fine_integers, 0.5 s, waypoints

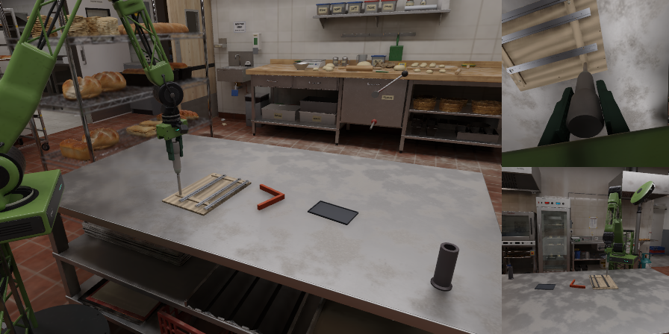R 597 61 167, 0 0 -100, -81 -58 0, 34. Base. Camera 444 -1136 601, 33 87 -38, 93 -36 -3
59697,6110,16675,27918,-14367,63,3449,0,0,0

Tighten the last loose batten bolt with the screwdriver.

59618,6135,16950,28139,-13912,54,986,-1,1,0
